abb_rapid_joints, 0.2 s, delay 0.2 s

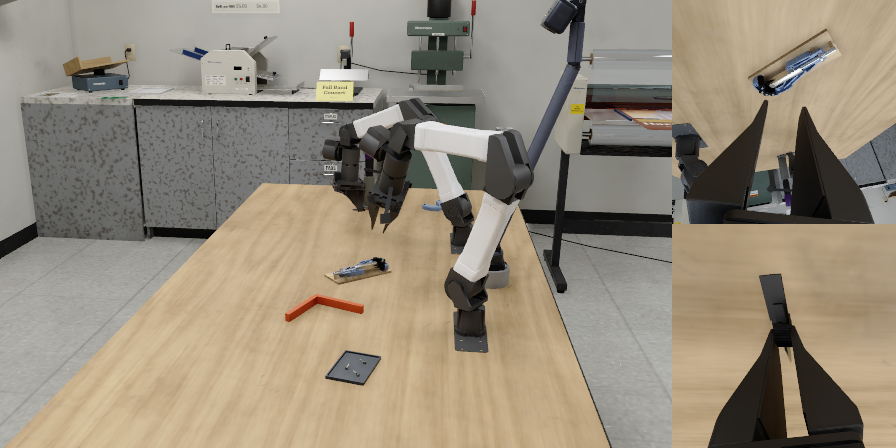R joints -25 27 85 64 87 -41, 386 -476 53, 7 3 -100, -27 96 1, 12. L joints 32 -20 108 67 74 -63, 276 153 186, 19 -45 -87, 96 -9 26, 25. Camera 153 1757 693, 13 -95 -30, -99 -14 0
T_ROB_R: MoveAbsJ [-25.3,27.5,85.3,64.4,87.0,-40.6], vmax, fine, tool0;
T_ROB_R: g_MoveTo 11.7;
T_ROB_L: MoveAbsJ [32.1,-19.5,108.1,66.6,73.9,-62.8], vmax, fine, tool0;
T_ROB_L: g_MoveTo 24.8;

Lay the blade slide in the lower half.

T_ROB_R: MoveAbsJ [-19.4,21.7,89.4,60.3,82.3,-46.4], vmax, fine, tool0;
T_ROB_R: g_MoveTo 0.5;
T_ROB_L: MoveAbsJ [32.1,-6.1,99.0,70.0,69.0,-38.8], vmax, fine, tool0;
T_ROB_L: g_MoveTo 20.8;
